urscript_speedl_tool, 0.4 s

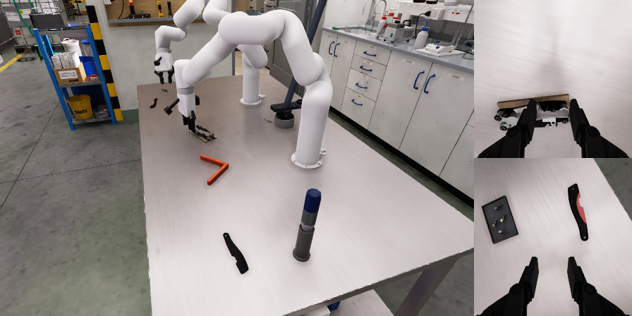R -431 534 1635, 6 90 -43, -98 15 16, 43. L -226 580 1153, -1 100 0, -55 0 83, 47. Camera 645, 0 56 83, 100 0 0

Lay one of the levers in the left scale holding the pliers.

speedl(in_tool([-0.184, 0.124, -0.004, -0.11, -0.25, -0.44]), a=5) # right
rq_move(119) # right
speedl(in_tool([0.000, 0.000, 0.000, 0.00, 0.00, 0.00]), a=5) # left
rq_move(151) # left
